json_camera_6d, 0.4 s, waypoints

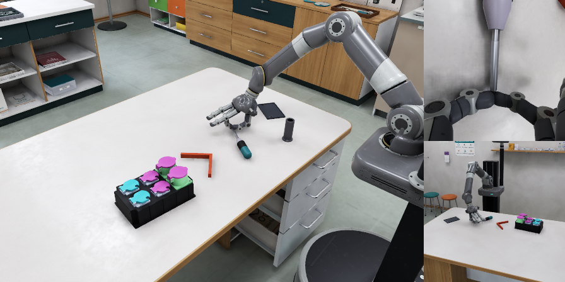R 90 -59 1654, -46 80 40, -85 -26 -46, 0, tips 0 -11 157, 30 114 166, 0 7 159, -30 112 167. Base. Camera 915, 1 -82 -57
{"arm": {"position": [0.090, -0.059, 1.654], "rotation": [0.262, 0.549, -0.794, -0.851, -0.257, -0.458], "gripper": 0.000, "thumb": [0.000, -0.011, 0.157], "index": [0.030, 0.114, 0.166], "middle": [0.000, 0.007, 0.159], "ring": [-0.030, 0.112, 0.167]}, "base": [0.000, 0.000, 0.000]}

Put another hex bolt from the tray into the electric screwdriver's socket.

{"arm": {"position": [0.088, -0.058, 1.653], "rotation": [0.262, 0.547, -0.795, -0.849, -0.261, -0.459], "gripper": 0.000, "thumb": [0.000, -0.010, 0.156], "index": [0.030, 0.117, 0.164], "middle": [0.000, 0.007, 0.159], "ring": [-0.030, 0.113, 0.166]}, "base": [0.000, 0.000, 0.000]}
